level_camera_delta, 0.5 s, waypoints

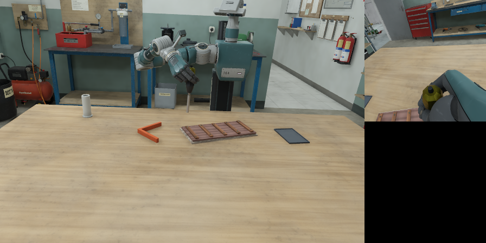R 72 284 1153, 73 68 2, 0 3 -100, 0, tips 14 40 122, 20 49 123, 5 50 123, -10 44 55, -22 42 51. Base. Camera 527, 2 38 92, 100 -4 0

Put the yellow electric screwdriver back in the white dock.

R500499500500500500500t500529486i500488496m499484489r500499502l501499500 B500500500
